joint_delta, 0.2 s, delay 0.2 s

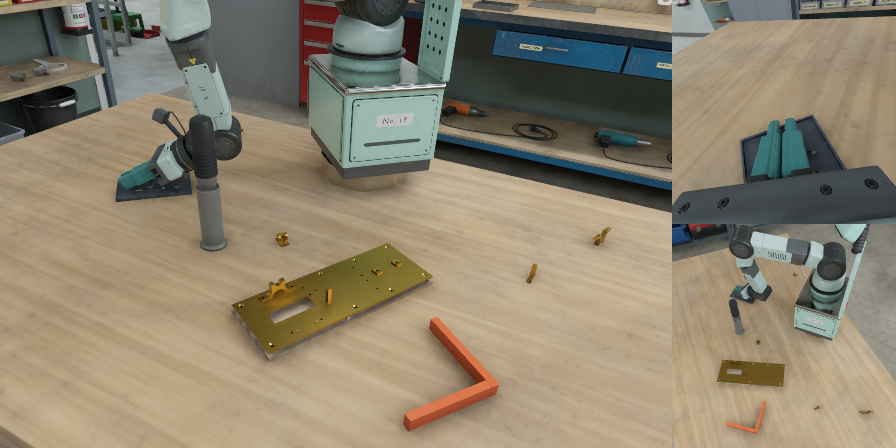R joints -15 75 -8 121 -159 75 14, 506 -38 21, 88 -21 -43, -23 -97 0, 6. Camera 400 960 506, -28 -80 -53, -95 31 4

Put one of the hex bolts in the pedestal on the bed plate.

R494445499525484454488494
